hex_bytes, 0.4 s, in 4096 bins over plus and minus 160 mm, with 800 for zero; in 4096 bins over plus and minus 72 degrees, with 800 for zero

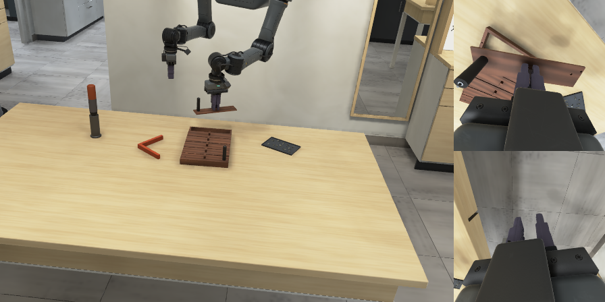R -251 762 2186, 0 100 0, -18 0 98, 25. L -8 768 1813, 1 100 0, 93 -1 36, 7. Base. Camera 893, 3 48 88, 100 -6 0

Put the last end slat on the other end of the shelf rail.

800800800800800800BC489F77097080780BA52FFF800800800
